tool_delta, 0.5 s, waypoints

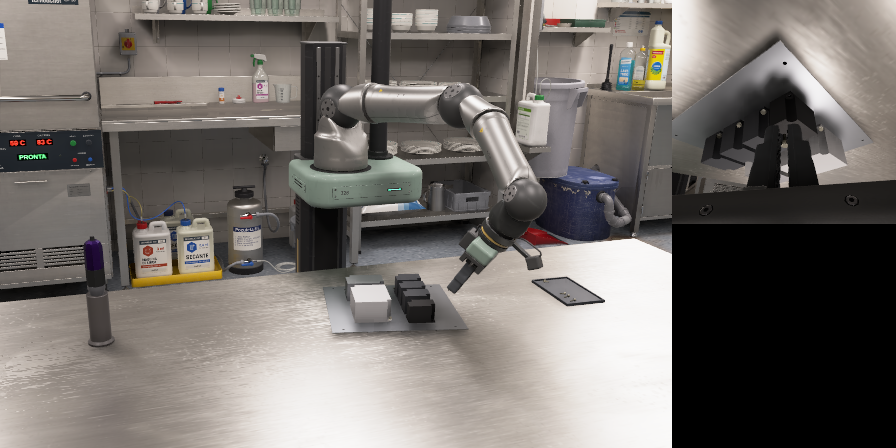R 244 502 1267, -47 85 25, -47 0 -88, 6. Base. Camera 595, 0 29 96, 100 -2 0

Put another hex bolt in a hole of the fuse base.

R501512531512493518494 B500500500
